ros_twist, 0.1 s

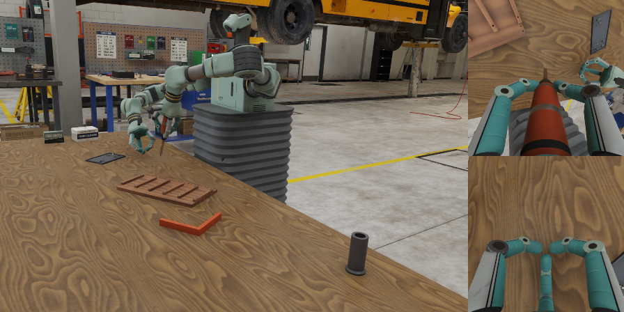R 443 -132 32, 0 65 -76, 78 -48 -41, 14, tips 0 -15 133, 13 8 133, -13 7 132. L 447 106 171, 1 -42 -91, 66 -68 32, 25, tips 0 21 145, 18 -10 145, -18 -10 145. Base. Camera 1074 1505 502, -54 -80 -27, -83 55 4

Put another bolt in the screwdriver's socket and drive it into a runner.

right_twist: {linear: {x: 0.053, y: -0.045, z: 0.012}, angular: {x: -0.23, y: 0.99, z: -1.27}}
right_gripper: {position: 0.014}
right_thumb: {thumb_x: 0.000, thumb_y: 0.000, thumb_z: 0.000}
right_index: {index_x: 0.000, index_y: 0.000, index_z: 0.000}
right_middle: {middle_x: 0.000, middle_y: 0.000, middle_z: 0.000}
left_twist: {linear: {x: 0.015, y: 0.224, z: 0.022}, angular: {x: 0.54, y: -0.04, z: -0.21}}
left_gripper: {position: 0.011}
left_thumb: {thumb_x: 0.000, thumb_y: 0.000, thumb_z: 0.000}
left_index: {index_x: 0.000, index_y: 0.000, index_z: 0.000}
left_middle: {middle_x: 0.000, middle_y: 0.000, middle_z: 0.000}
cmd_vel: {linear: {x: 0.000, y: 0.000}, angular: {z: 0.00}}
